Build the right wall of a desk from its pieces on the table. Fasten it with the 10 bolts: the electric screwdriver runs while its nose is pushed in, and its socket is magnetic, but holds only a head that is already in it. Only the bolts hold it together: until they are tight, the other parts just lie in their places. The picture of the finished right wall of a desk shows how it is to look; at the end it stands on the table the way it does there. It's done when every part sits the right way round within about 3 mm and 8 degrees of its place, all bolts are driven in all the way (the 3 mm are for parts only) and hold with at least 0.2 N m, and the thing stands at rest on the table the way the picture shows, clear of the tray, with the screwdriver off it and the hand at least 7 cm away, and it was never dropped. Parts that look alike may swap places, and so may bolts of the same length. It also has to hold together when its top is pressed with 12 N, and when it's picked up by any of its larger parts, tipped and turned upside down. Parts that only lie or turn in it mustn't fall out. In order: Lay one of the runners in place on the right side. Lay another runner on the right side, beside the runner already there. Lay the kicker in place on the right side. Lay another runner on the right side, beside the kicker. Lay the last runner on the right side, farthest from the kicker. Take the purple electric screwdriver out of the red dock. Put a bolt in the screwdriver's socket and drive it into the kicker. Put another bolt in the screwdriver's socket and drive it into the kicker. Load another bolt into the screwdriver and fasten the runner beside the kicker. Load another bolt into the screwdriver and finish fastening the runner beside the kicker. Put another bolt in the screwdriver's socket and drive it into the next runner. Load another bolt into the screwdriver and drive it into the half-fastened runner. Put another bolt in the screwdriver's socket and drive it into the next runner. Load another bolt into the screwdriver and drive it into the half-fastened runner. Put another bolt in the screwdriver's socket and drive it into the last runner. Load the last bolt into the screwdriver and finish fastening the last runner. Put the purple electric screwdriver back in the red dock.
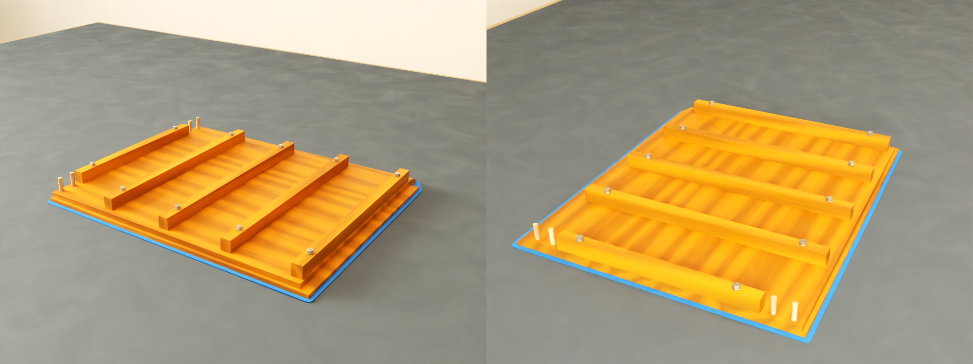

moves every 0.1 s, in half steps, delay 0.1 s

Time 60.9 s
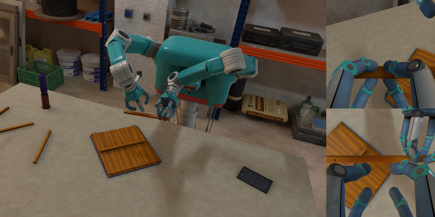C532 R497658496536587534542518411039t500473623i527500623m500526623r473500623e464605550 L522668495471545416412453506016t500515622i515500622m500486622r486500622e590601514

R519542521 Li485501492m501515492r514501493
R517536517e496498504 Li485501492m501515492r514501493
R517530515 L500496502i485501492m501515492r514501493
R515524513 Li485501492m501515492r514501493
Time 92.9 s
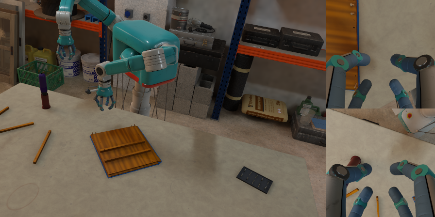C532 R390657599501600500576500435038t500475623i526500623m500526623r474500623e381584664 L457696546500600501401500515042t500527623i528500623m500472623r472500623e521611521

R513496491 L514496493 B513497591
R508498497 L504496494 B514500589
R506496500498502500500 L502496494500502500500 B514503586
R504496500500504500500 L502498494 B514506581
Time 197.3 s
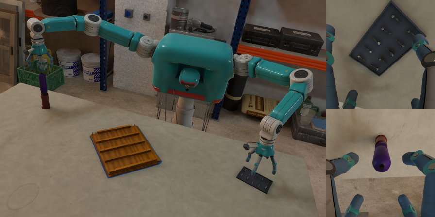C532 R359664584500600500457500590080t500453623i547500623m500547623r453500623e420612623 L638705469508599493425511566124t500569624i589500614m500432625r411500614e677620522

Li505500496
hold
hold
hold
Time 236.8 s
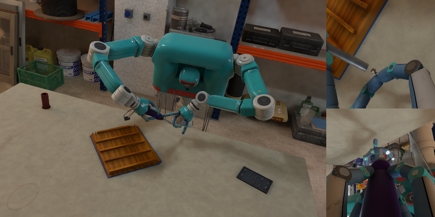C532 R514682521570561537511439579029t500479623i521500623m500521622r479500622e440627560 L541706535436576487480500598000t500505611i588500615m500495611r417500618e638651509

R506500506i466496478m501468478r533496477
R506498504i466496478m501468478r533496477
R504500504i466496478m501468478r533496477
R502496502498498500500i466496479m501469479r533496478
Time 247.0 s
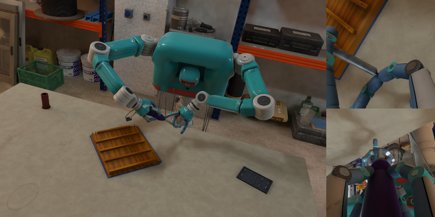C532 R515683522570561537512439578029t500479623i521500623m500521622r479500622e440628560 L541707535436576487480500598000t500506611i575500622m500494611r425500622e638651509

Ri465495477m502470481r532495479 Lt500506500i503500499m500494500r497500499
Rt500525485i465495476m502470480r532495478 Lt500506500i511500494m500495500r489500494
R500494502i465495477m502470481r532495479 Lt500503500i514500492r486500492
Ri466495477m502470481r532495479 Li513500492r486500491
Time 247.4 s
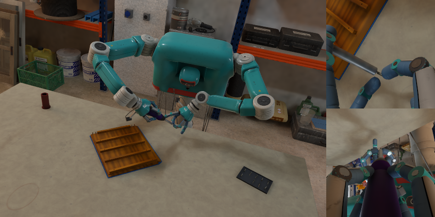C532 R515683522570561537512439578029t500479623i521500623m500521622r479500622e440628560 L541707535436576487480500598011t500513611i581500619m500489611r418500619e638651509

Ri465495477m502470481r532495479 Li510500493r489500492
Ri465495477m502470481r532494479 Li509500493
Ri465495477m502470481r532494479 Li508500493r496500497
R500494502i466495477m502470481r532494479 Li504500496
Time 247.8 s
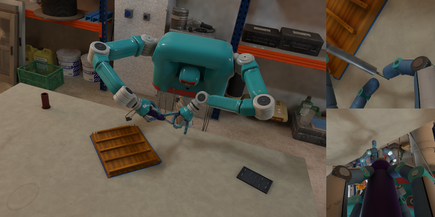C532 R515683522570561537512439578029t500479623i521500623m500521622r479500622e440628560 L541707535436576487480500598012t500513611i594500610m500488611r406500610e638651509

R496490500i466495477m502470481r532494479 Li501500499r499500499
R490486495i465495477m502470481r532494479
R483478489i465495477m502470481r532494479 Li501500499
R479474483i465495477m502470481r532494479 Li502500498r497500497
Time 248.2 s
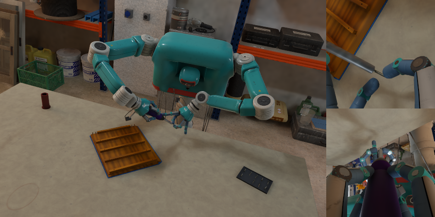C532 R514682521570561537512439578029t500479623i521500623m500521622r479500622e440627560 L541707535436576487480500598012t500513611i595500610m500488611r406500611e638651509

R478470469498500500500i466495477m502470481r532494479 Lr497500497
R480472463496498502500i466495477m502470481r532494479
R475476480489494509500i465495477m502470481r532494479 Lr497500497
R467480508481490517500i465495476m502470481r532494479 L506500504
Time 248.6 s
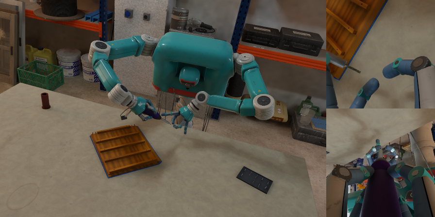C532 R509677514569563536512441580029t500479623i521500623m500521622r479500622e442624559 L541707535436576487480500598012t500513611i595500610m500488611r406500611e638651509

R460484536473488522500i466495477m502470481r532494479 L519508509502498500500
R457490553468484528500i466494477m502470481r532494479 L536512508510490499500t500499499i501500499m500501499r497500498
R456490557468482530500i466494477m502470481r532494479 L547492489524472497500t500497498i500500499m500505497r499500499
R456490557470480530500i465494477m502470481r532494479e472448556 L554468469536456496500t500495497i497500502m500508496r502500502
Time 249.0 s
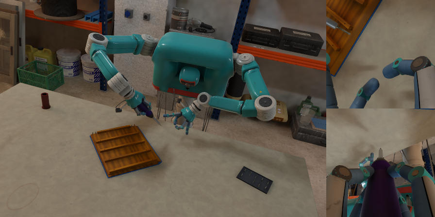C532 R500676522552581528512461591029t500479623i521500623m500521622r479500622e434614569 L546708535437577488474494597011t500513611i594500610m500488611r405500610e645652510

R456492559472480530500i465495477m502470481r532494479 L557456459542448497500i495500504m500506496r505500504
R458492562472478532500i465494477m502470481r532494479 L557454455540444496500t500501502i499500501m500497503r502500501
R460490560474478532500i465494477m502470481r532494479 L553460459538444496500i508500493m500495504r496500497e553462511
R460488560478478533500i465494477m502470481r532494479 L551470457536442496500i508500493
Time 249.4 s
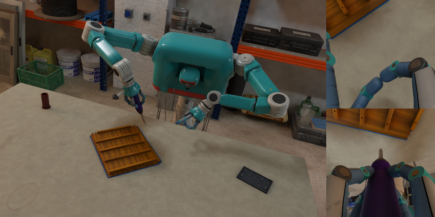C532 R490675534528595514503484599029t500479623i521500623m500521622r479500622e429605582 L559700526444582488439469573004t500510610i589500615m500492609r409500613e659645512

R460490560480478533500i465494477m502470481r532494479 L555476451538438494500m500498501
R463498554482480531500i465494476m502470481r532494479 L561482448540432494500
R476508537489486521500i465494476m502470481r532494479 L563482446540426494500i502500498
R489514521493492512500i465494476m502470481r532494479 L565486446542424495500e543474521
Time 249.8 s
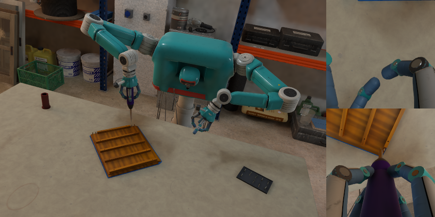C532 R481675545504600502490498599029t500479623i521500623m500521622r479500622e426602591 L571696515453587488413457525009t500511611i593500611m500489611r404500609e669640517

R495516510i465494476m502470481r532494479 L568492442542422495500
R500512502i465494476m502470481r532494479 L568494440541422492500i502500498
R500504500i465494476m502470481r532494479 L570494442539422492500
R500500502i465494476m502470481r532494479 L568496444533422492500i502500498
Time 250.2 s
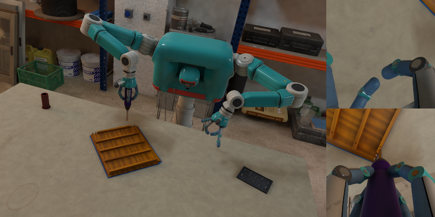C532 R480679547501600500488500599029t500479623i521500623m500521622r479500622e426604591 L586695503463593492416463459009t500511611i592500612m500489611r404500609e677636521

R502496502i465494476m502470481r532494479 L565500446527420492500i502500498
Ri465494476m502470481r532494479 L565504446525418490500e513486509
Ri465494476m502470481r532494479e502496498 L568506442523416489500
Ri465494476m502470481r532494479 L568508442521418489500i504500497
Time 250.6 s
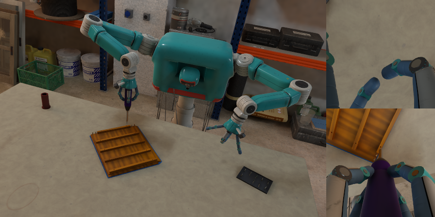C532 R480680547501600500488500599029t500479623i521500623m500521622r479500622e426604591 L601696491474596493456481412009t500511611i590500614m500489611r404500609e681633524

Ri465494476m502470481r532494479 L567512446519418489500
Ri465494476m502470481r532494479 L563516450519422489500
Ri465494476m502470481r532494479 L559518452517426491500i503500497
Ri465494476m502470481r532494479 L555522455515432491500i503500497
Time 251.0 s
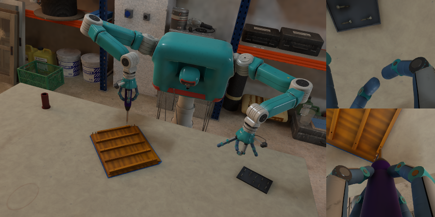C532 R480680547501600500488500599029t500479623i521500623m500521622r479500622e426604590 L616700479486599495514497401009t500511611i593500611m500489611r404500609e680634524

Ri465494476m502470481r532494479 L551528461511436491500i503500497
R500494502i465494476m502470481r532494479 L547532461509438491500
Ri465494476m502471481r532494479 L551540459507434488500
Ri465494476m502471481r532494479 L551546461505436488500
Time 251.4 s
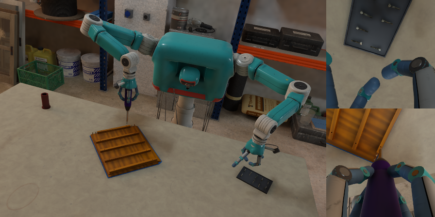C532 R480680547501600500488500599029t500479623i521500623m500521622r479500622e426604590 L627707469494600499559503419009t500511611i593500611m500489611r404500609e677637521

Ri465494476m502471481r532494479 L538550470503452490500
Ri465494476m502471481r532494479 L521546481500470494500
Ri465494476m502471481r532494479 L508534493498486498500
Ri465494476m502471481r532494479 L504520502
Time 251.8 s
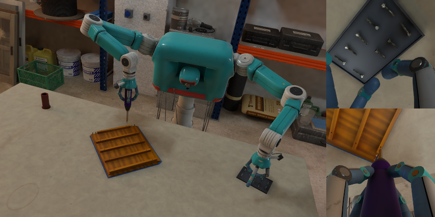C532 R480680547501600500488500599029t500479623i521500623m500521622r479500622e426604591 L634718464500600500582500442009t500511611i593500611m500489611r404500609e674643520

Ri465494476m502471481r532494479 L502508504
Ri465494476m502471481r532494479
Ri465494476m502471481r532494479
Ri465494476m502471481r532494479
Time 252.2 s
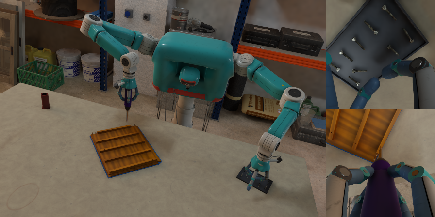C532 R480680547501600500488500599029t500479623i521500623m500521622r479500622e426604590 L634720464500600499582500443009t500511611i593500611m500489611r404500609e674644520

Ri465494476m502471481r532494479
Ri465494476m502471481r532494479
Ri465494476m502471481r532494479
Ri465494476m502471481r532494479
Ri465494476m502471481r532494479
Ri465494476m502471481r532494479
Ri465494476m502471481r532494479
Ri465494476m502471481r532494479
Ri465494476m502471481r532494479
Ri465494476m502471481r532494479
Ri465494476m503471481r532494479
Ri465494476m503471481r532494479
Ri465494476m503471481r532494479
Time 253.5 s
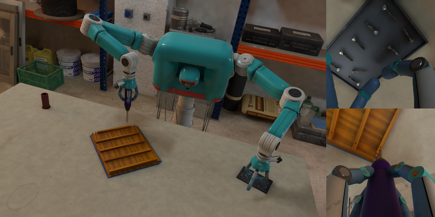C532 R480680547501600500488500599029t500479623i521500623m500521622r479500622e426604590 L634720464500600499582500442009t500511611i593500611m500489611r404500609e674643520

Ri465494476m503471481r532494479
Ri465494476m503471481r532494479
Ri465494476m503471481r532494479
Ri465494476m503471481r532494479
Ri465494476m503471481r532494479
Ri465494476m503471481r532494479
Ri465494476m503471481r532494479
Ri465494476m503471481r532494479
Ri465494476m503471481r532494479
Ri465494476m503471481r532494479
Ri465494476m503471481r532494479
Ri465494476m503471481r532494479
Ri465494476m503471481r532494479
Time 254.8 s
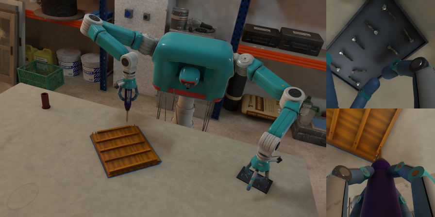C532 R480680547501600500488500599029t500479623i521500623m500521622r479500622e426604590 L634720464500600499582500442009t500511611i593500611m500489611r404500609e674643520

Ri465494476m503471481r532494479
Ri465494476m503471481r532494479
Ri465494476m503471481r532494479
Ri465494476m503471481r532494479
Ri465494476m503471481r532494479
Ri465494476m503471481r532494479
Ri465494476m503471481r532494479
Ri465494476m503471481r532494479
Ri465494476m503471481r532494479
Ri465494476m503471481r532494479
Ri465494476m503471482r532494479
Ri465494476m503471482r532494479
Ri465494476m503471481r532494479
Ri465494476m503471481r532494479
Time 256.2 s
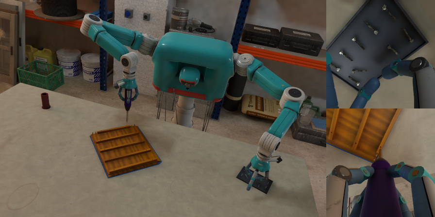C532 R480680547501600500488500599029t500479623i521500623m500521622r479500622e426604590 L634720464500600499582500442009t500511611i593500611m500489611r404500609e674643520

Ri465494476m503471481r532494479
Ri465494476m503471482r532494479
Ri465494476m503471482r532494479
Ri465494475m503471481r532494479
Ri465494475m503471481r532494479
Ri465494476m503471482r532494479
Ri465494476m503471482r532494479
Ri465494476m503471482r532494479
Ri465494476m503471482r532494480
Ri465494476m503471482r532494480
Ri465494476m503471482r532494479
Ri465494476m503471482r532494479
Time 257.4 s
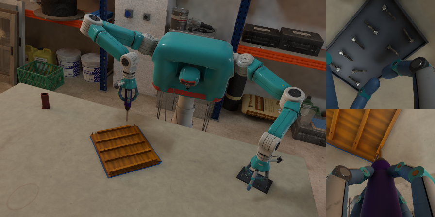C532 R480680547501600500488500599029t500479623i521500623m500522622r479500622e426604590 L634720464500600499582500442009t500511611i593500611m500489611r404500609e674643520

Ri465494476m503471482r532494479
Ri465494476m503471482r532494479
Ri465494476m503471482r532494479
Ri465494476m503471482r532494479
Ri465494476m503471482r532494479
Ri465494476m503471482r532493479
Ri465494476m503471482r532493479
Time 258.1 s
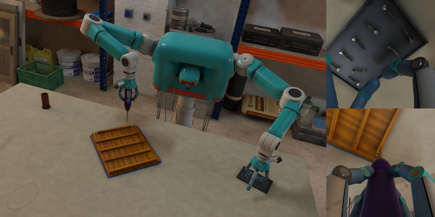C532 R480680547501600500488500599029t500479623i521500623m500522622r479500622e426604590 L634720464500600499582500442009t500511611i593500611m500489611r404500609e674643520

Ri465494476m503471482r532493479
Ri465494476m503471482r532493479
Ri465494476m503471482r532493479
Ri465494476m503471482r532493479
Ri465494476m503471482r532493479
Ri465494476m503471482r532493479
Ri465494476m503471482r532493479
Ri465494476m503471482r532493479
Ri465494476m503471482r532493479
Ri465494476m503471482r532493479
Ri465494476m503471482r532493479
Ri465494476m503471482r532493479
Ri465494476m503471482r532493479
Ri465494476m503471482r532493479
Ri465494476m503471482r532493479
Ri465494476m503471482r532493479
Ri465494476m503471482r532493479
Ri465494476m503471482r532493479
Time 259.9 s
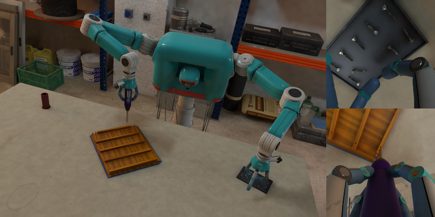C532 R480680547501600500488500599029t500479623i521500623m500522622r479500622e426604590 L634720464500600499582500442009t500511611i593500611m500489611r404500609e674643520

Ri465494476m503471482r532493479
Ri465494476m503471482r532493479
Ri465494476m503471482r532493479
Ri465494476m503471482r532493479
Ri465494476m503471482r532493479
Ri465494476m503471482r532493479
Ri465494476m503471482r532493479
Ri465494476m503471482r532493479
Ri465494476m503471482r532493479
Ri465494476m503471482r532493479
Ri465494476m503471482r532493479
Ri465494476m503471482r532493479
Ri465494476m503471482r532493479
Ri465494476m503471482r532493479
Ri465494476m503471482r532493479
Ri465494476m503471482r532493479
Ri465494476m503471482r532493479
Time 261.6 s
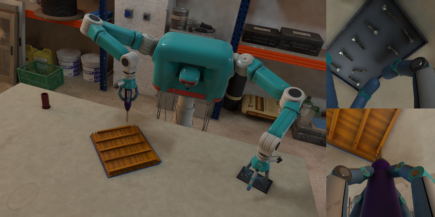C532 R480680547501600500488500599029t500479623i521500623m500522622r479500622e426604590 L634720464500600499582500442009t500511611i593500611m500489611r404500609e674643520

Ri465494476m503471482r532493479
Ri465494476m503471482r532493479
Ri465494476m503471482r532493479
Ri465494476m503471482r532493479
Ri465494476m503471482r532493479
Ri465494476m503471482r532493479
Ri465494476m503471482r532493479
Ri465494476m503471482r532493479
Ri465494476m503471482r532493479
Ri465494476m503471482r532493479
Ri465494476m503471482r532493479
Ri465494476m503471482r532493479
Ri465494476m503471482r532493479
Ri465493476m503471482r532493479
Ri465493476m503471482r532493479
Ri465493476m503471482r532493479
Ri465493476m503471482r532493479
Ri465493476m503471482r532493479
